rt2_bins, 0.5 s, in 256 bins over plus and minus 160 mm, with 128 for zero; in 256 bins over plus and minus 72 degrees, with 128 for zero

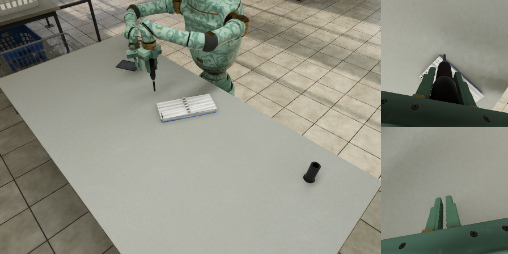R 544 -136 86, 17 41 -90, 91 -41 -1, 8. L 614 107 228, 0 0 -100, -100 -5 0, 34. Base. Camera 1275 1115 965, -48 -53 -70, -73 68 -1

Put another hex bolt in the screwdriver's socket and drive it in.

0 99 56 114 89 147 71 234 159 196 110 128 128 128 198 128 128 128
